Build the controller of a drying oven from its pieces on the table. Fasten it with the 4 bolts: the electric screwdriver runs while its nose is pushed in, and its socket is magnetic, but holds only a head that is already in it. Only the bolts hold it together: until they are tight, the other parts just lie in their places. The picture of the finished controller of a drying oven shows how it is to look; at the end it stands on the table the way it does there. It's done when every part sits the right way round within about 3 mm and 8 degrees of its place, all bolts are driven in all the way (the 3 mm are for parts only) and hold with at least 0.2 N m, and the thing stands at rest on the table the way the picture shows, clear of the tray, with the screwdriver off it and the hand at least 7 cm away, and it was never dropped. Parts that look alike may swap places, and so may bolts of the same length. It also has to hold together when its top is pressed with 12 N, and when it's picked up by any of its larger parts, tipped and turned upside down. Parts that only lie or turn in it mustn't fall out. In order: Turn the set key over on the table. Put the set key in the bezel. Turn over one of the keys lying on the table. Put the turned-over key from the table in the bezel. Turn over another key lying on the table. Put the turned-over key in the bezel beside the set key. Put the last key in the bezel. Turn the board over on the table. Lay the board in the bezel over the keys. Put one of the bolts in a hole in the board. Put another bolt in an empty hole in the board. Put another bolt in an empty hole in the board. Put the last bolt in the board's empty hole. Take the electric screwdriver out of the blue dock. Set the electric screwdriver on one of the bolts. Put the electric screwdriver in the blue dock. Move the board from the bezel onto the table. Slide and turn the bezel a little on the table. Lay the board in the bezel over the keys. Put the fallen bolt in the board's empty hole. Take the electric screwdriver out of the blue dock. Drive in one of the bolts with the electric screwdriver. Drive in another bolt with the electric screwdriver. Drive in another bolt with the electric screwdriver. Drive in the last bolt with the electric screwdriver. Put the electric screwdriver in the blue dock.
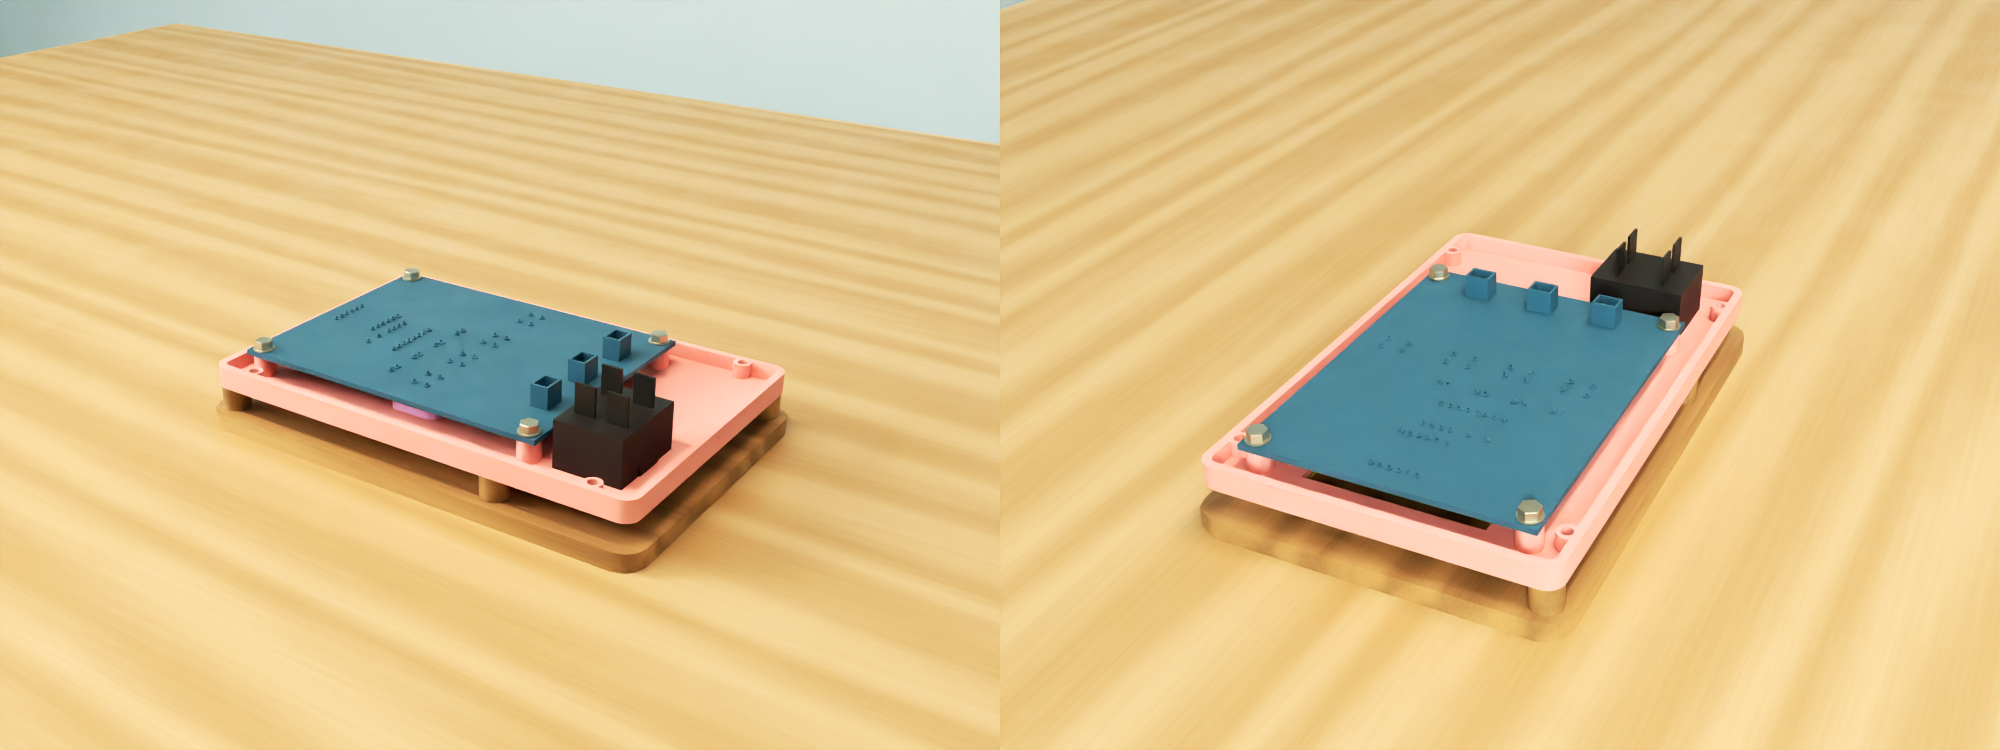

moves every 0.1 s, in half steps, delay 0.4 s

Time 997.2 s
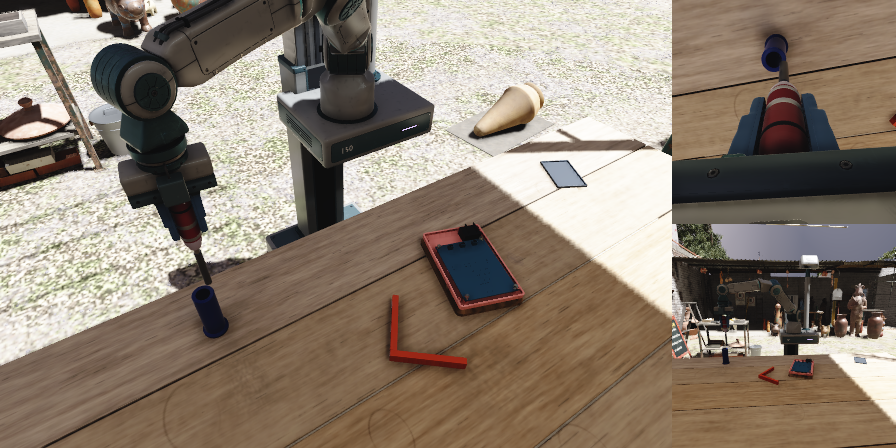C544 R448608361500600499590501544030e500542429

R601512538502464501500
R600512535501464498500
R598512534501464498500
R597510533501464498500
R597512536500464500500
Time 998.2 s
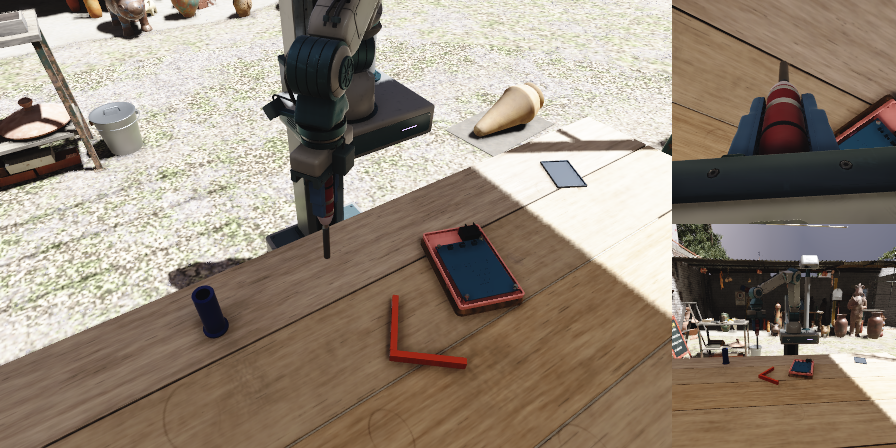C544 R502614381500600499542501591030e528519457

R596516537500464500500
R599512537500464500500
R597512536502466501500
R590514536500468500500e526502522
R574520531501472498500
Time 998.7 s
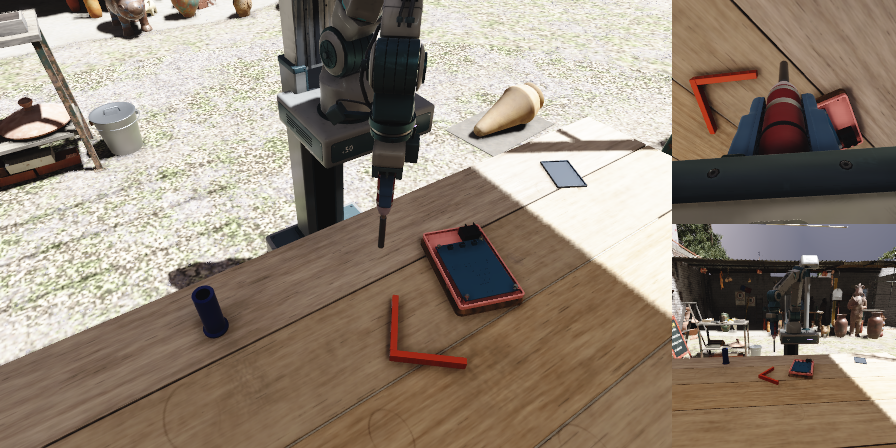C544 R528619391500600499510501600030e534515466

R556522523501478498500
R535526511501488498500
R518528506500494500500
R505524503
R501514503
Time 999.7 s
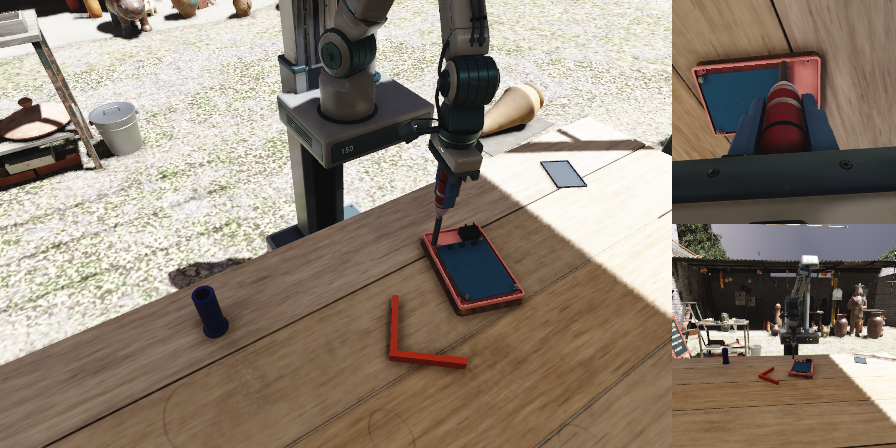C544 R552629401500600500480500598030e542517469

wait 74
R502500501
R503500502
R506500506
R509498508
R510500506
R511504504
R510506503
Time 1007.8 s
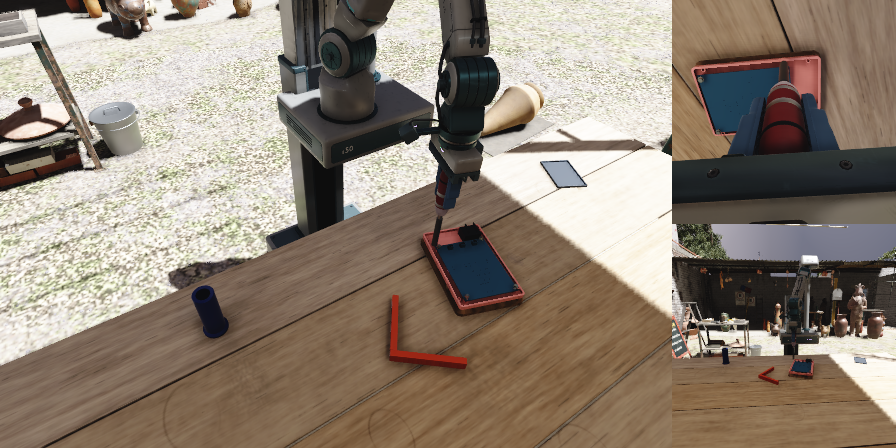C544 R552630401501600500480500598030e542517470

R506504501
R502502501
hold
R500500500
R500500500
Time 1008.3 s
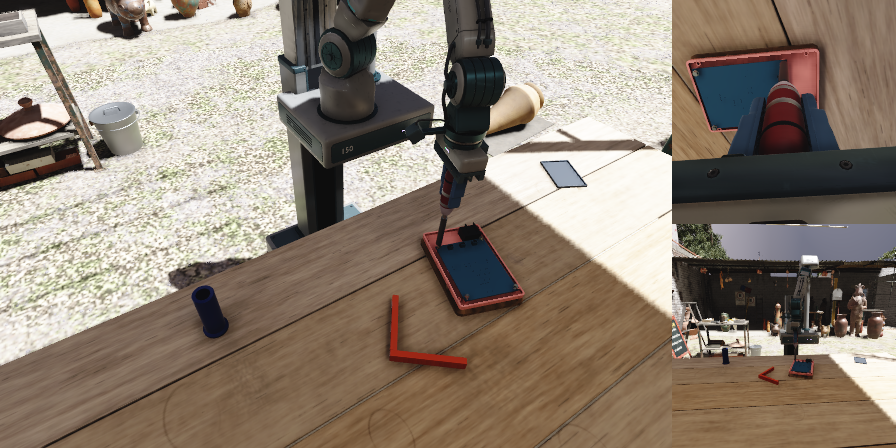C544 R555631402501600500480500598030e544517470

hold
hold
hold
hold
hold
R500500500
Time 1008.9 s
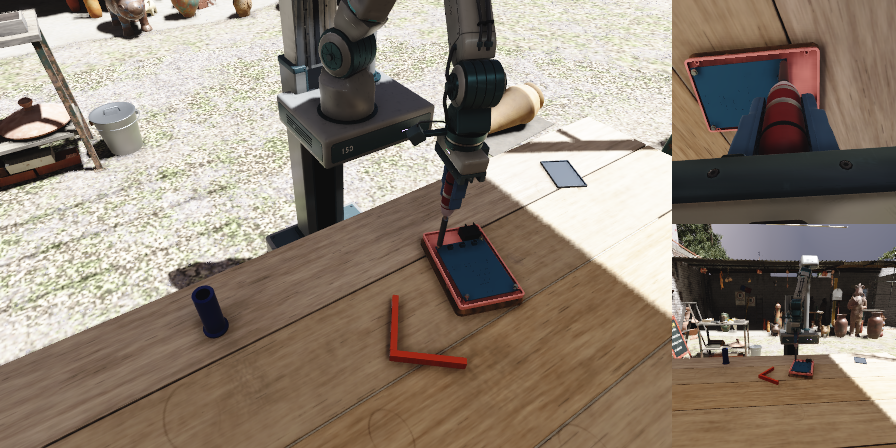C544 R555631402501600500480500598030e544517470

R498506499
R498510499
R498512499
R498512499
hold
R499506502
R500508500
R500510500
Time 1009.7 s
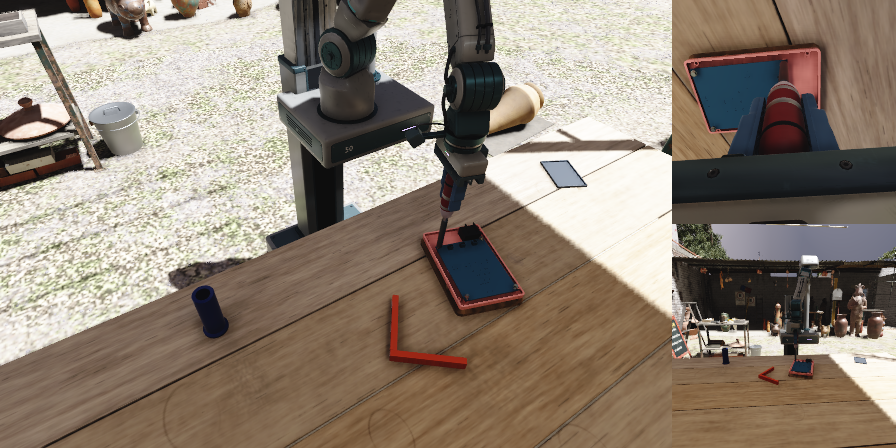C544 R555632402501600500480500598030e544518469

hold
hold
R500510500
hold
hold
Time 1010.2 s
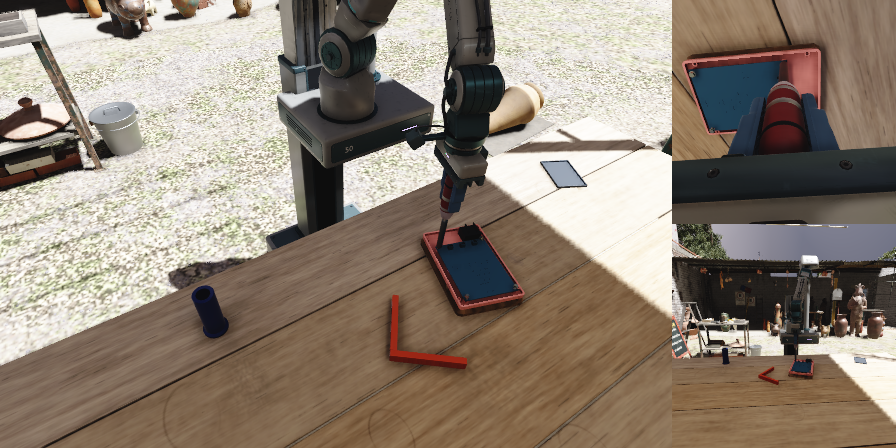C544 R555633402501600500480500598030e544518468

R499510502
hold
hold
R500510500
hold
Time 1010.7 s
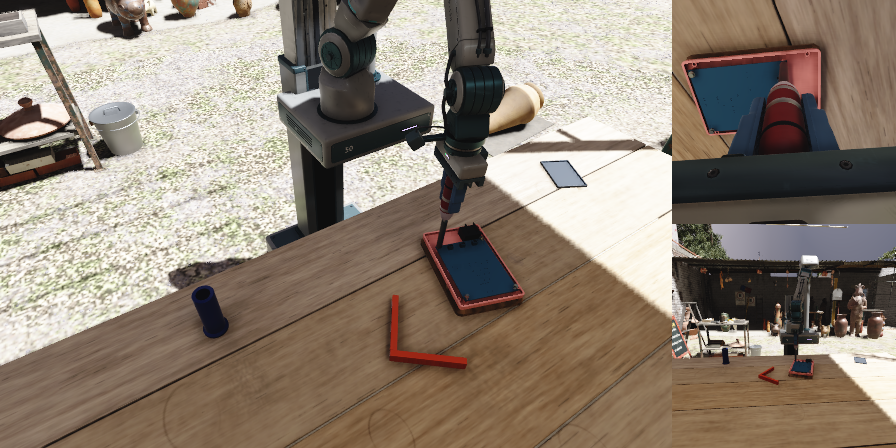C544 R555633402501600500480500598030e545518468

R500510500
hold
R499512502
hold
hold
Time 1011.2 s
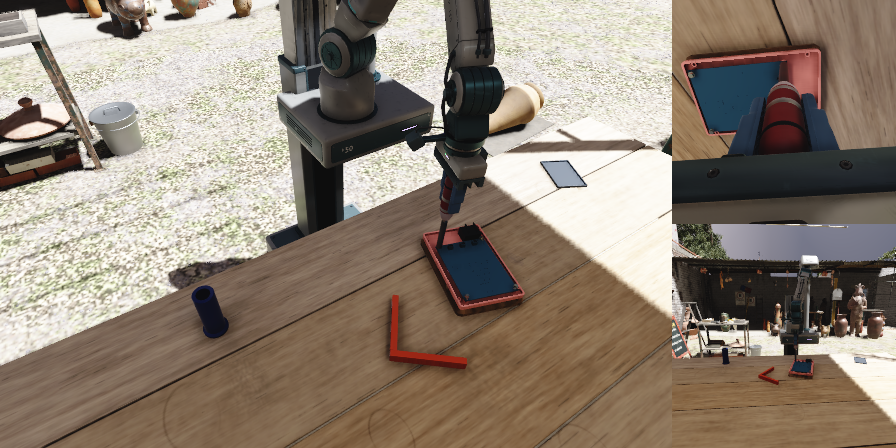C544 R555634402501600500480500598030e545519468

hold
hold
hold
R500510500
R500512500
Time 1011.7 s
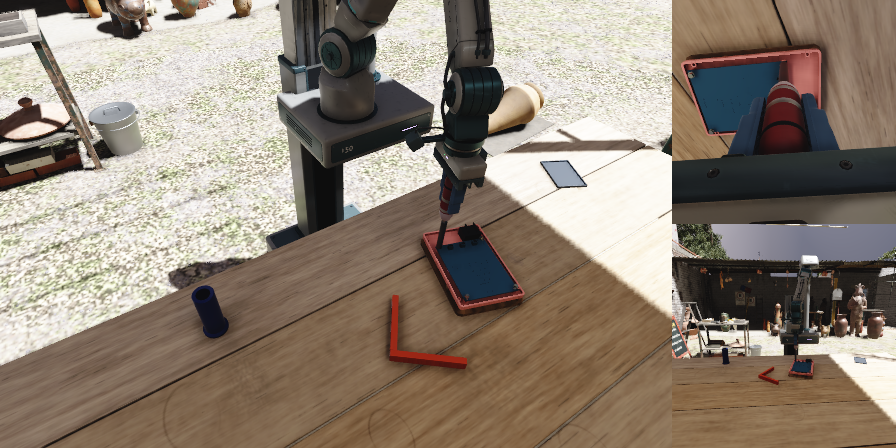C544 R555634402501600500480501598030e545519468

hold
hold
hold
hold
hold
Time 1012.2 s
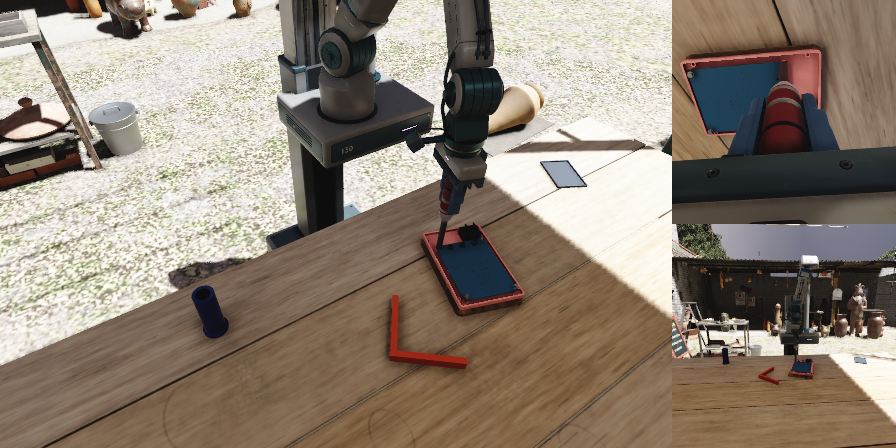C544 R555634402501600500479500598030e545519468

hold
hold
hold
hold
hold
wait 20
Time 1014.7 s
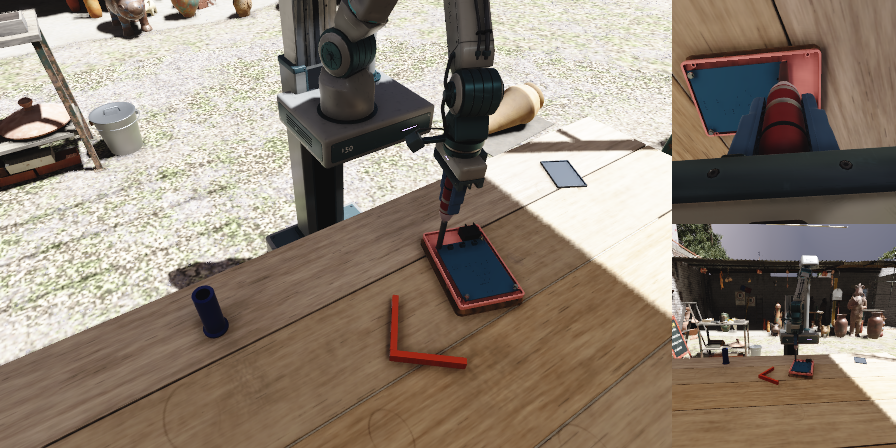C544 R555634402501600500480500598030e545519468

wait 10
R500508500
R501506498503500502500
R502502492508500502500
R503502483517500503500
R503504474525500505500
R506510466533500507500
R509512461536500509500
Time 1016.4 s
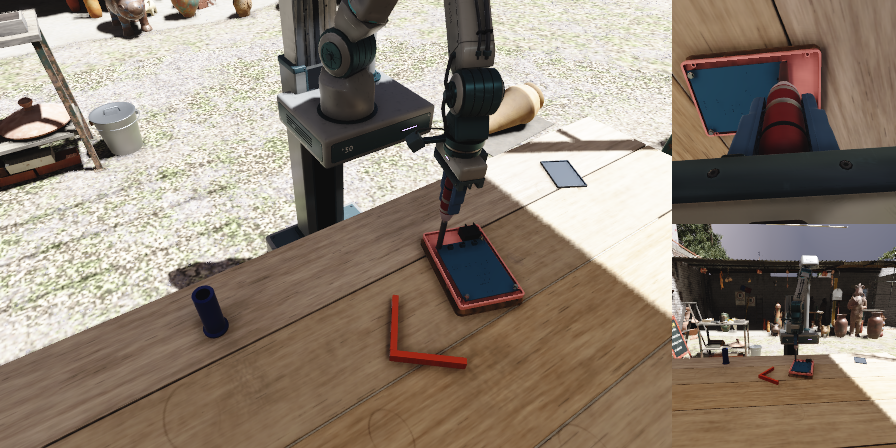C544 R556634402500600501480499598030e545520467

R509514461536500509500
R508512466532500509500
R505506475522500506500
R503496483514500504500
R501486491506500501500
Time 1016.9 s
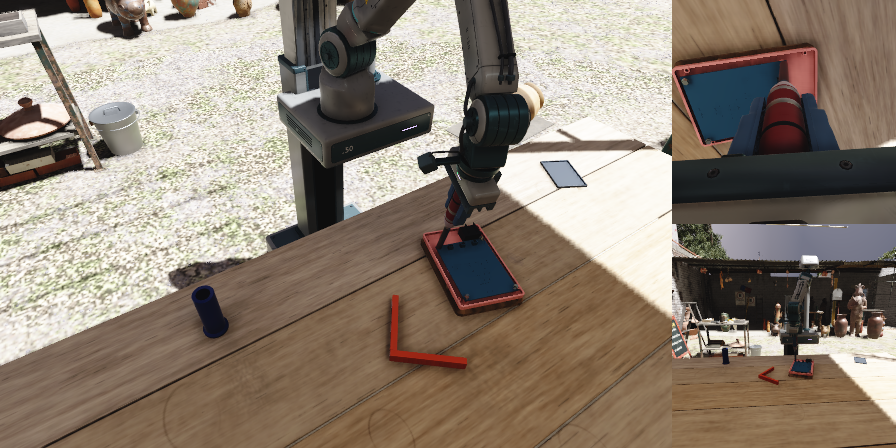C544 R557634394495596529481471594030e551535449

R503480495
R514478492494500499500
R526478483486500496500
R546478473477500496500
R567480465467500493500
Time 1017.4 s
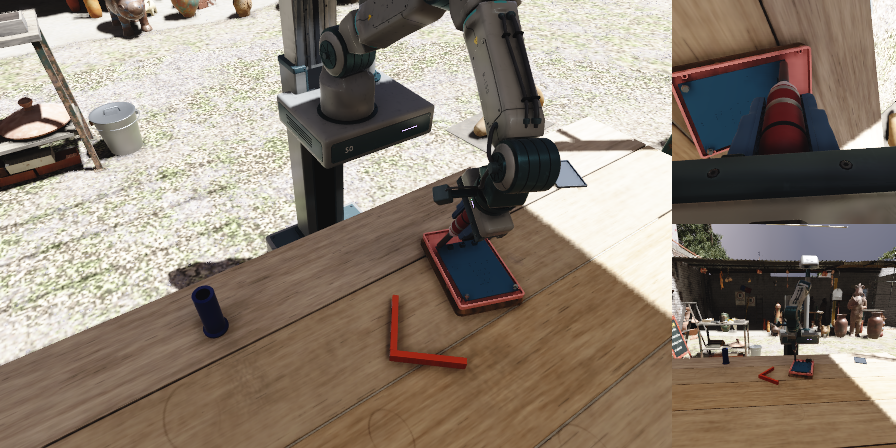C544 R558634389491590543482456588030e551544441

R579484460461498491500
R578488457459498490500
R566496462466500492500
R552500470473500494500
R532504481481500496500
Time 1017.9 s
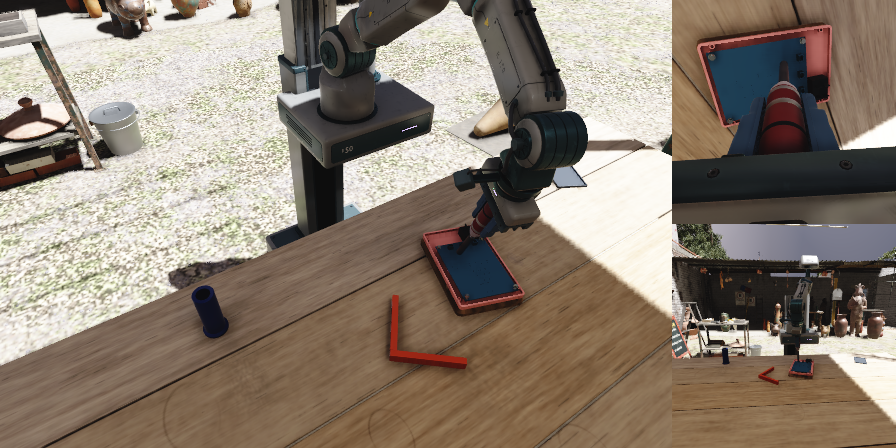C544 R570628382495597525481475595030e555540447

R514506492
R504504498
hold
hold
hold
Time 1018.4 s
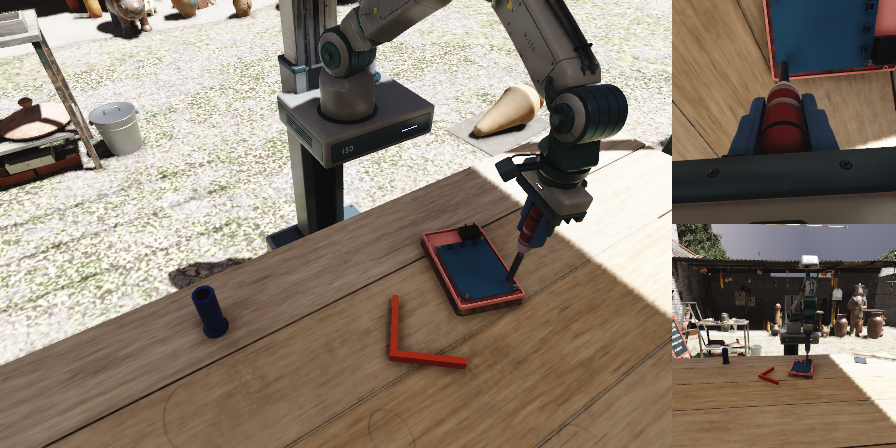C544 R584629374500600500479500598030e559539451

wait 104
R500500500
R503500502
R508500502
R511502504
R513504505
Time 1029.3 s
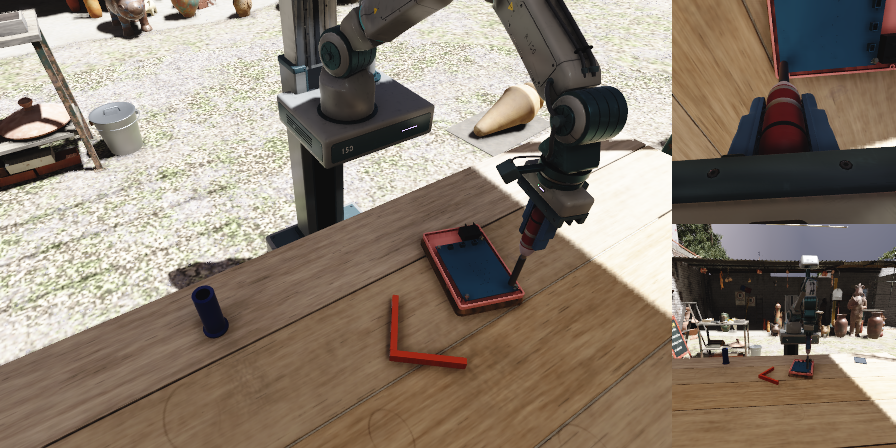C544 R584629374501600500479500598030e559539451

R514504504
R511504502
R504504500
R500502500
hold
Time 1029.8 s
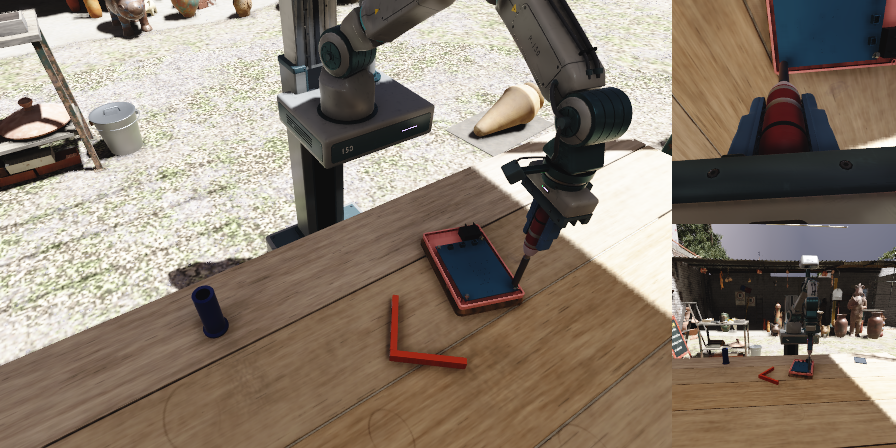C544 R587630375501600500479500598030e560540451

R499500502
hold
R500498500
hold
hold
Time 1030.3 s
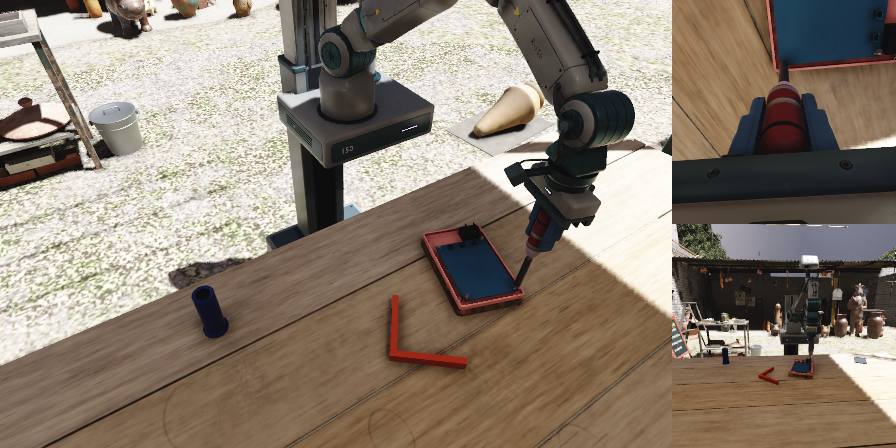C544 R588631375501600500479500598030e561541451

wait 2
R498500499
R497506501
R497512501
R499516502
hold
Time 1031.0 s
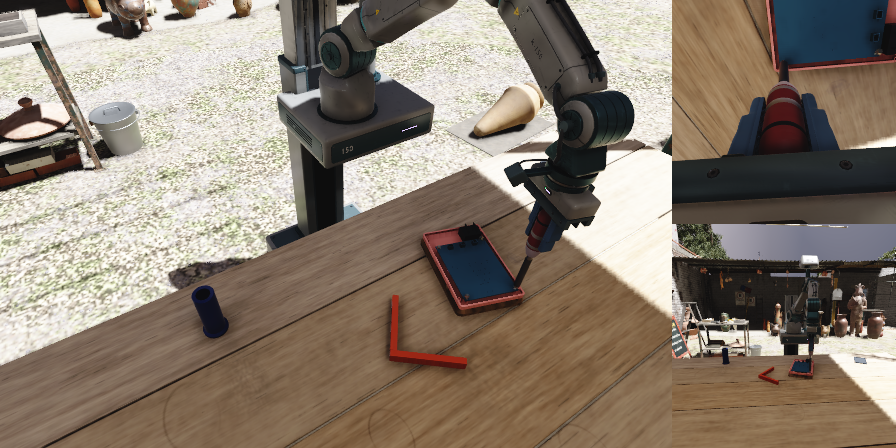C544 R588631375501600500479500598030e561541451

hold
R499510502
R499512502
hold
R502512501
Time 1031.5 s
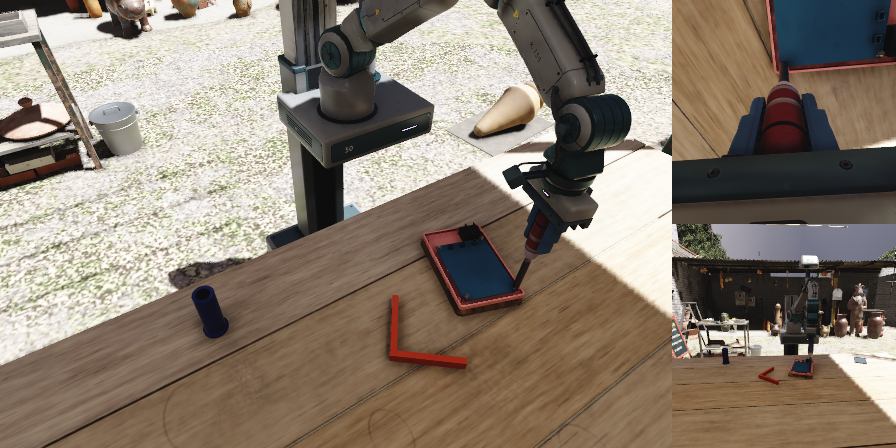C544 R588633375500600500479501598030e561541451

R501512503500500500500
R499512502
R500512500
hold
R500514500
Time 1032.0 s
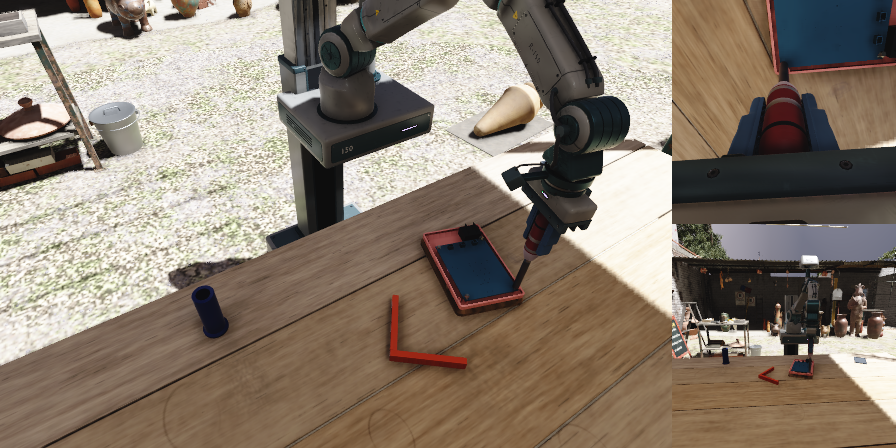C544 R588633375500600500479500598030e561541451

hold
hold
R500514500
hold
R500514500
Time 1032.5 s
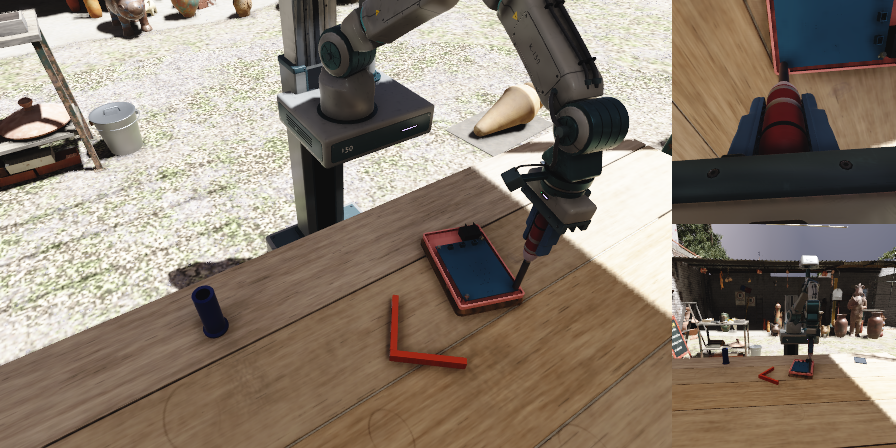C544 R587634375501600499479501598030e561541451

hold
R500514500
hold
R500514500
hold
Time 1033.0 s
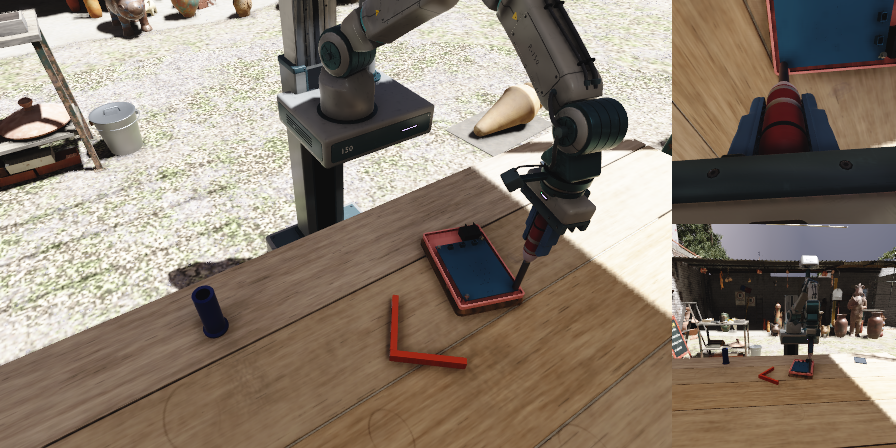C544 R587634375501600499479501598030e561541451

R500514500
hold
R500514500
R500516500
hold
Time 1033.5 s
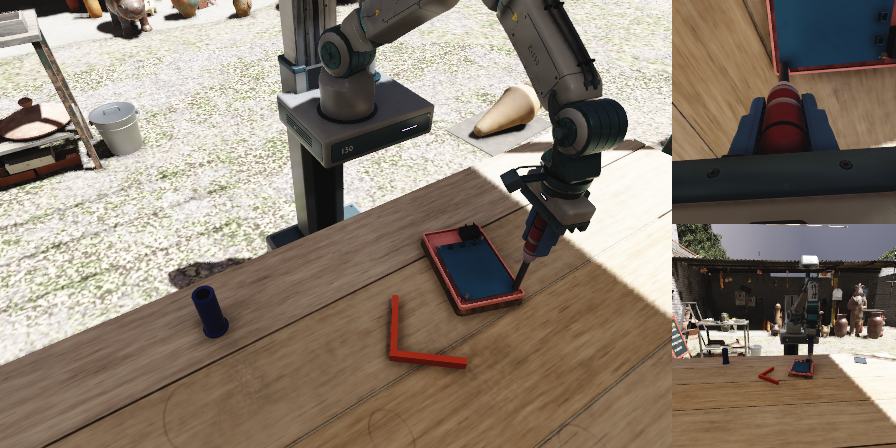C544 R587634375501600500479501598030e561542451

hold
R500514500500502500500
hold
hold
hold
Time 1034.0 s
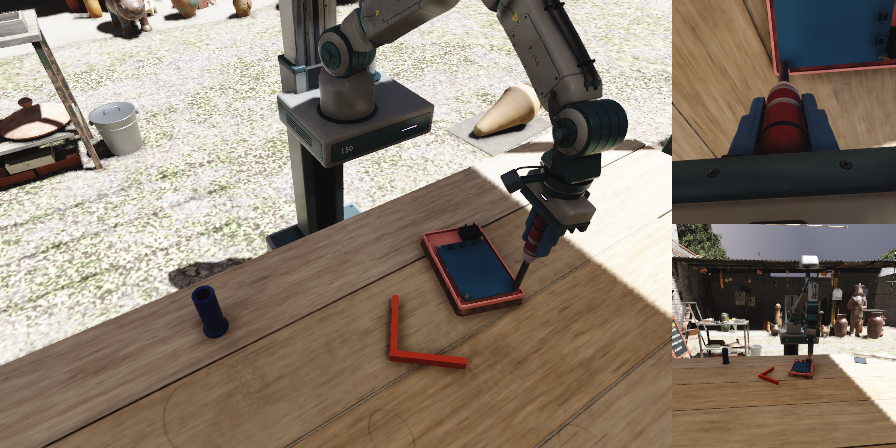C544 R587634375501600500478501598030e561542451

hold
hold
Re487498490
hold
hold
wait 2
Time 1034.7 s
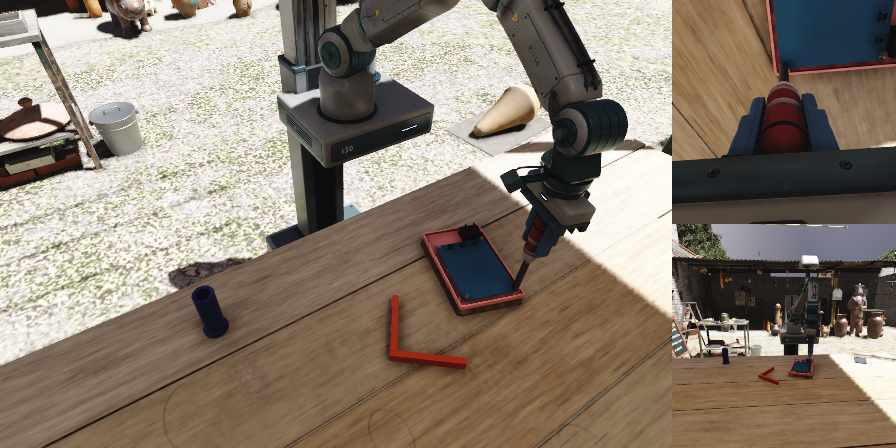C544 R587634375501600500479501598030e560541450

hold
hold
hold
hold
hold
hold
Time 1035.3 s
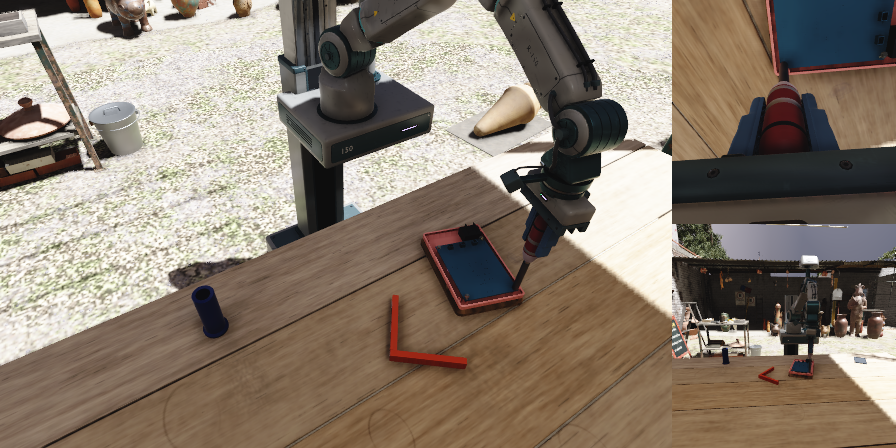C544 R587634375501600500480501598030e559541450

hold
hold
hold
hold
hold
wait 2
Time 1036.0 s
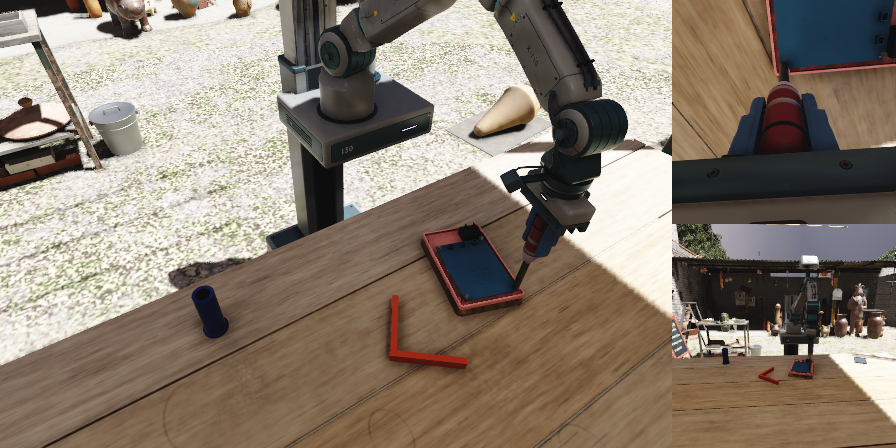C544 R587634375501600500480501598030e559541450

hold
hold
hold
hold
hold
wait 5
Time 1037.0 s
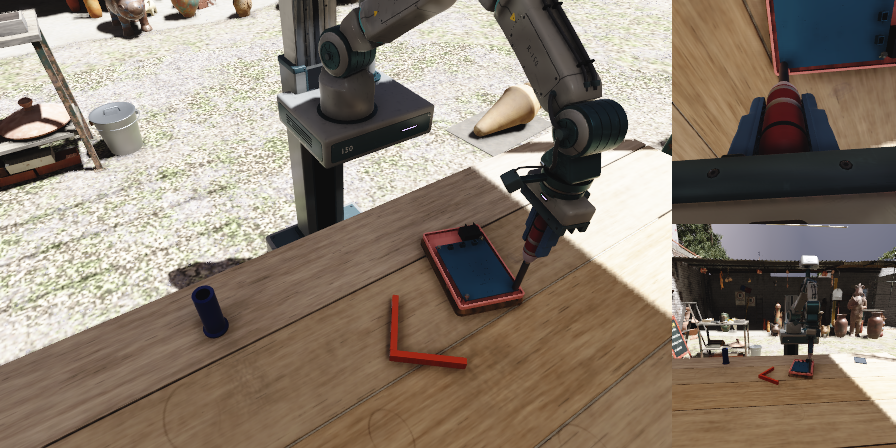C544 R587634375501600500480501598030e559541450

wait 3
R500512500
R500510504494500499500
R497506512488500497500
R494506522478500494500
R494506531472500493500
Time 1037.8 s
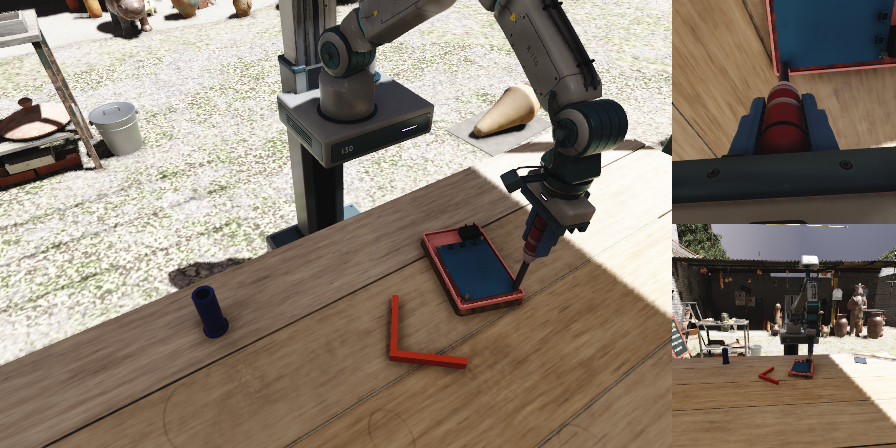C544 R587634375501600500480501598030e559541450

R492508537465500493500
R492514542463500492500
R491512539466500492500
R494508531472500493500
R495500520482500494500
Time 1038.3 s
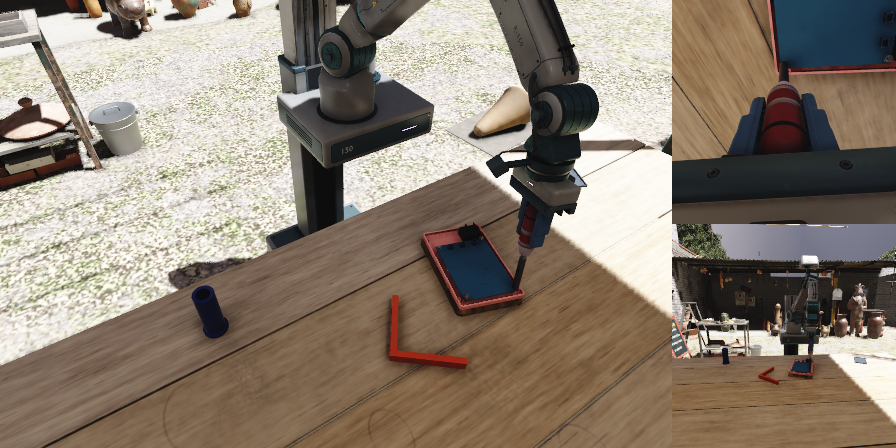C544 R586635381505597478480523595030e558529463

R496490511490500497500
R495482509498500499500
R496478511503500502500
R491478523516500505500
R485478538527500506500
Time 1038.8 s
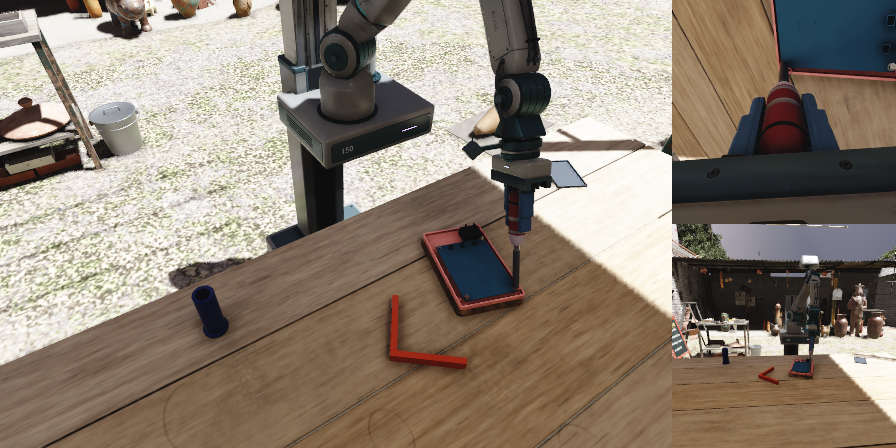C544 R584635388511589456482545587030e557522474

R478480554539500509500
R474480566548500509500
R477488560545498510500
R482496547535500507500
R489504531521500503500
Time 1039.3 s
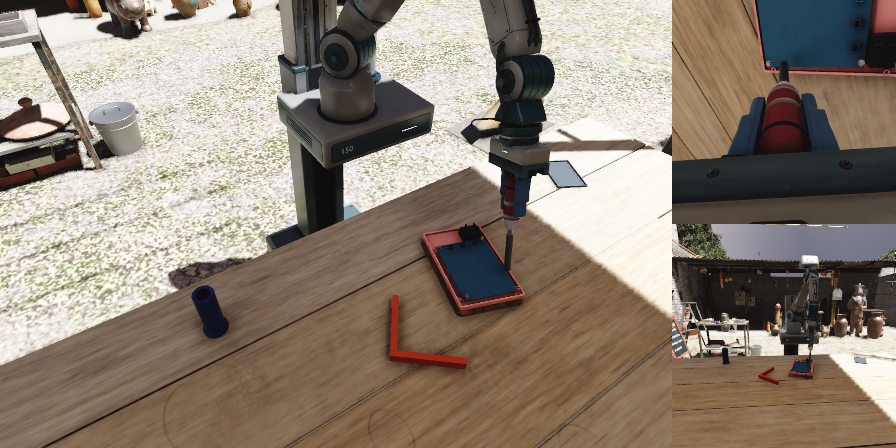C544 R581630396506596473481528594030e553519476

R494506515510500503500
R497504505503500502500
hold
R500500500
hold
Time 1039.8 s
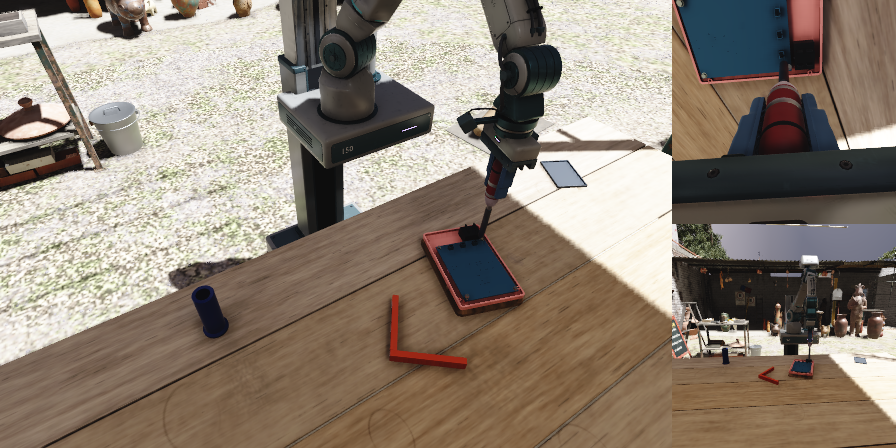C544 R577629406501600499480501598030e550519474

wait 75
R497498501499500497500
R493498500500500496500
R488498500501498491500
R485500503499498486500
R479500504497500482500
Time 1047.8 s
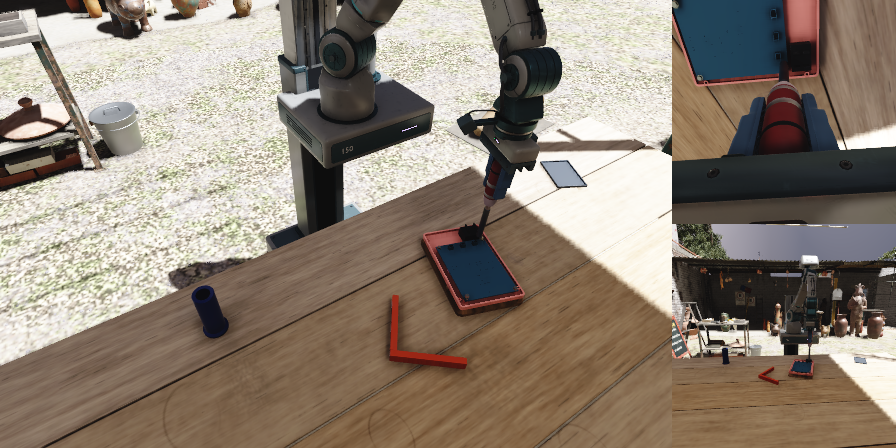C544 R577629407501600499480501598030e551519473

R475500504498500480500
R475500504499500478500
R472500505499500478500
R472498505498500476500
R474498506498500476500
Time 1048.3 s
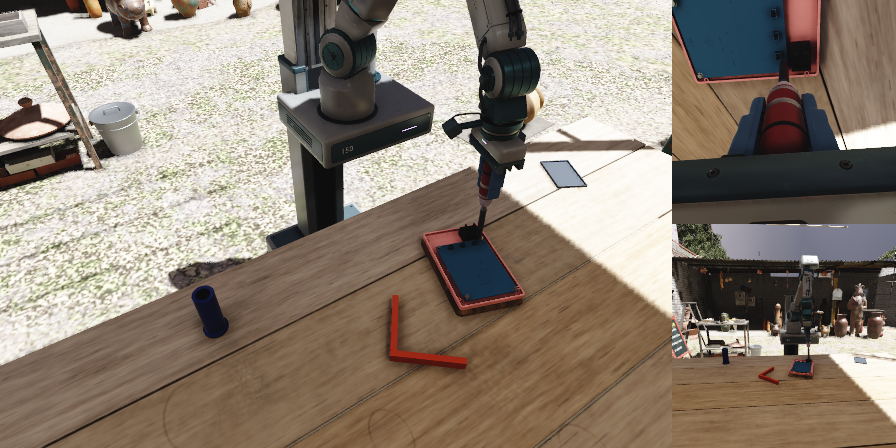C544 R574629407511599498479504598030e545517473

R475498504499500478500
R475500504499500478500
R477500503500500479500
R480500502500500484500
R486500504500500488500
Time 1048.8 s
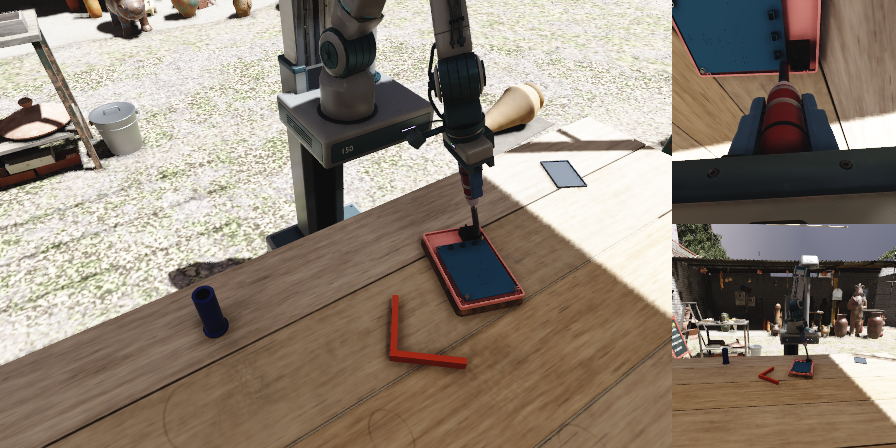C544 R566630408533594496481510598030e531512471

R490498501500502493500
R495498501500500496500
hold
R500500500500500500500
hold
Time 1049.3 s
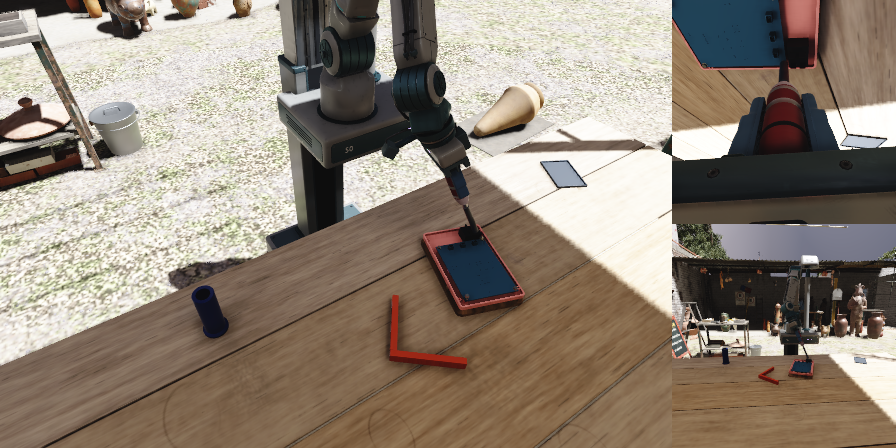C544 R562630409546589496483513598030e525512469

R500498500
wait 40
R500500500
R502502501
R506504501498500499500
R508508502499500497500
R509512501499500497500
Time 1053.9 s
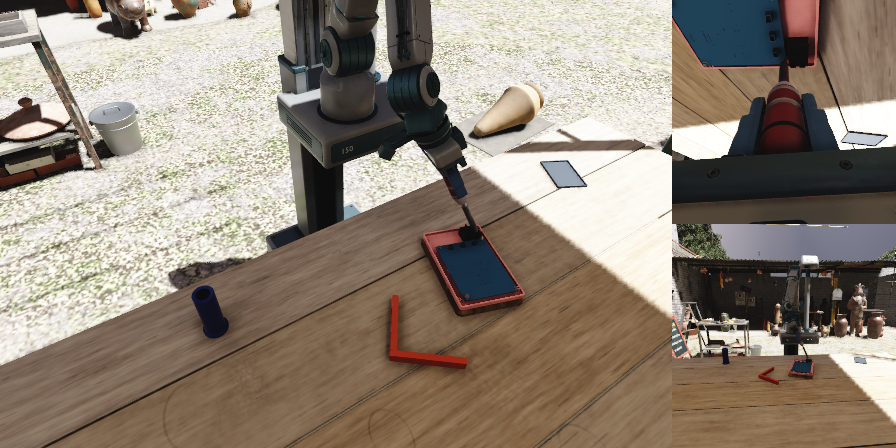C544 R561630409547588496483514598030e525512468

R510512499
R510510499
R507508500
R504506500
R503504499
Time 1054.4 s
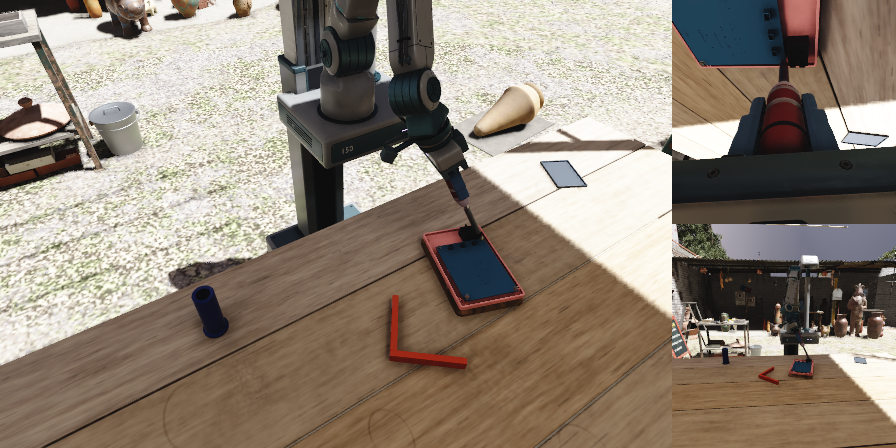C544 R563632409548587495483514598030e525513467

R502502501
R500502500
hold
hold
hold
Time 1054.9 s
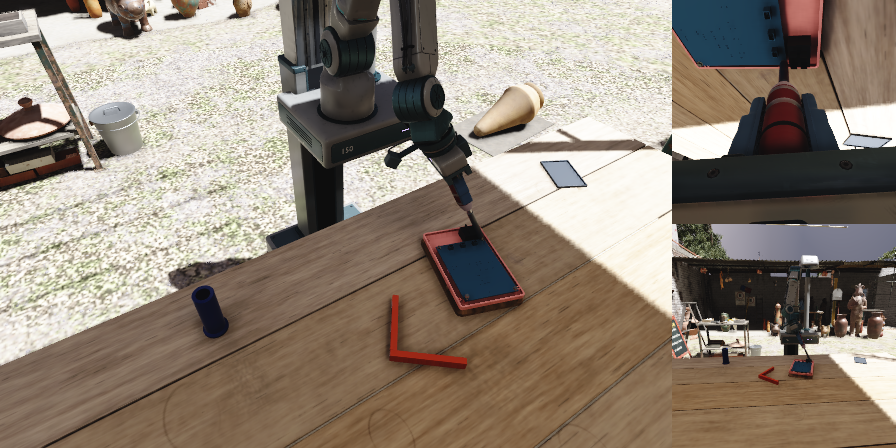C544 R564635409549587495483515597030e526514465

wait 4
R503502499
R504506500
R507510500
R507512500
hold
hold
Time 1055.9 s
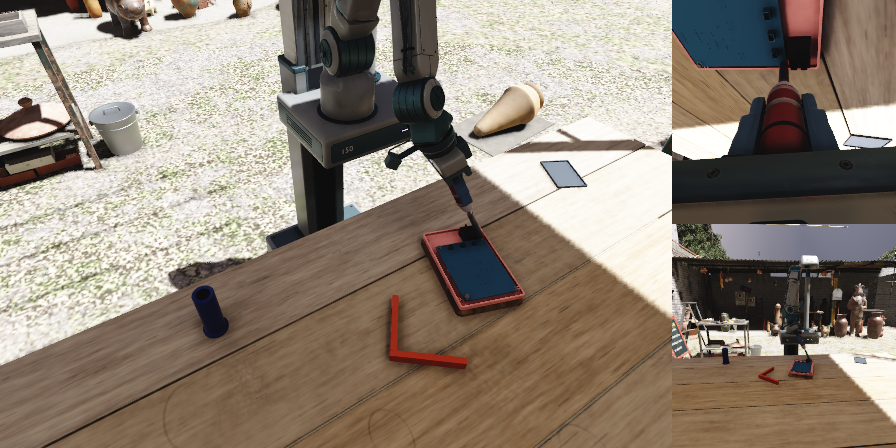C544 R565635409549587495483515597030e527514464

hold
R505508499
R505510499
hold
R502510501499502502500
R503510502
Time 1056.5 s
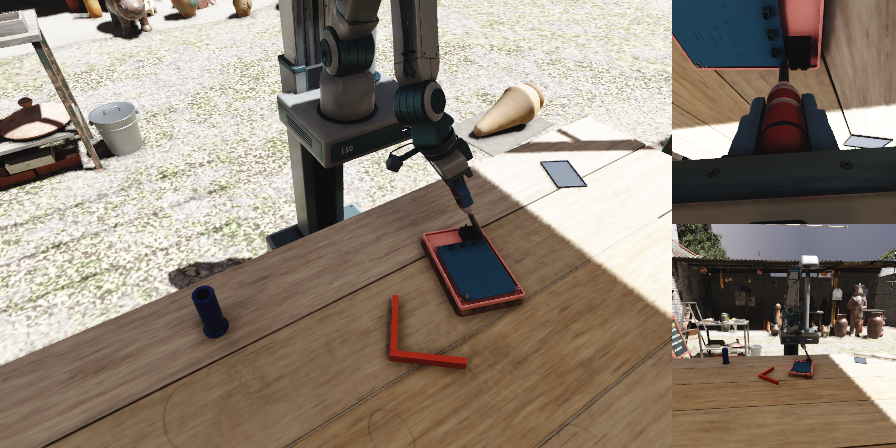C544 R565636409549587496483514597030e527515464

hold
R504510500
hold
hold
hold
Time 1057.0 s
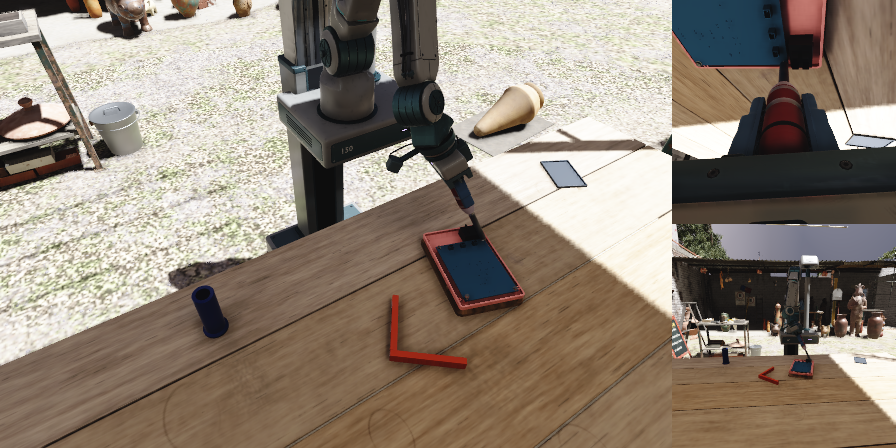C544 R566636409550586494484516597030e527515463

hold
Re494504490
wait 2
R503508499
R503504499
R505498499500500507500
